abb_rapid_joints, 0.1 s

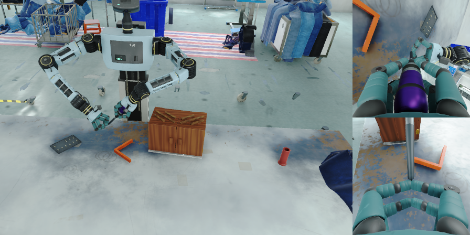R joints 59 58 -97 106 -72 20 -146, 433 -85 835, 21 74 -64, 96 -27 0, 0, tips 19 -4 108, 19 4 108, -19 5 108, -19 -5 108. L joints 82 36 -95 93 -63 56 -54, 452 -3 953, -17 -61 -77, -10 -77 63, 10, tips 18 13 130, 19 -13 130, -19 -7 129, -19 6 130. Torso joints 727. Base. Camera 1777 289 1832, -83 2 -56, -1 100 5
T_ROB_R: MoveAbsJ [59.0,57.9,-97.5,106.0,-72.2,20.4,-146.0], vmax, fine, tool0;
T_ROB_R: g_MoveTo 0.0;
T_ROB_R: Set_thumb [18.6,-4.4,108.3];
T_ROB_R: Set_index [18.6,4.5,108.1];
T_ROB_R: Set_middle [-18.6,5.2,107.6];
T_ROB_R: Set_ring [-18.6,-5.1,107.6];
T_ROB_L: MoveAbsJ [81.9,35.7,-95.4,93.3,-63.3,56.0,-54.2], vmax, fine, tool0;
T_ROB_L: g_MoveTo 9.6;
T_ROB_L: Set_thumb [18.4,12.9,129.6];
T_ROB_L: Set_index [18.6,-12.8,130.1];
T_ROB_L: Set_middle [-18.6,-7.3,129.5];
T_ROB_L: Set_ring [-18.6,6.4,129.9];
Set_torso [727.2];
Set_base [0.0,0.0,0.0];

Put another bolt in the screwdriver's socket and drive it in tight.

T_ROB_R: MoveAbsJ [59.1,57.9,-97.7,106.2,-72.6,20.1,-145.4], vmax, fine, tool0;
T_ROB_R: Set_thumb [18.6,2.4,102.8];
T_ROB_R: Set_index [18.6,-5.3,100.8];
T_ROB_R: Set_middle [-18.6,-5.2,99.6];
T_ROB_R: Set_ring [-18.6,5.2,99.6];
T_ROB_L: MoveAbsJ [82.0,35.7,-95.4,93.4,-63.3,56.2,-54.1], vmax, fine, tool0;
T_ROB_L: g_MoveTo 0.0;
T_ROB_L: Set_thumb [17.0,-12.9,113.8];
T_ROB_L: Set_index [23.6,28.2,95.1];
T_ROB_L: Set_middle [-11.6,18.6,112.6];
T_ROB_L: Set_ring [-11.6,-21.5,111.0];
